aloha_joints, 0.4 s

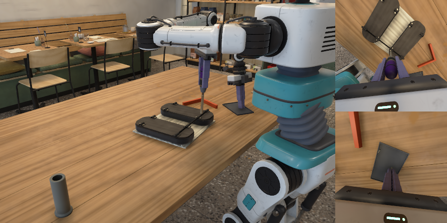R joints 70 36 -93 91 85 -83 -124, 412 -173 17, -22 1 -97, -2 -100 0, 2. L joints 88 40 -83 121 91 -96 -29, 366 137 205, 0 1 -100, 94 -34 0, 32. Torso joints 376. Base. Camera -483 880 565, 76 -51 -40, -55 -83 0
[1.542, 0.705, -1.457, 2.120, 1.596, -1.669, -0.498, 0.25, 1.225, 0.627, -1.629, 1.580, 1.476, -1.440, -2.162, 0.01, 0.376, 0.000, 0.000, 0.000]

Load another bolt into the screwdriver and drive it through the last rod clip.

[1.543, 0.706, -1.456, 2.121, 1.597, -1.670, -0.497, 0.00, 1.316, 0.649, -1.623, 1.712, 1.483, -1.484, -2.089, 0.00, 0.376, 0.000, 0.000, 0.000]
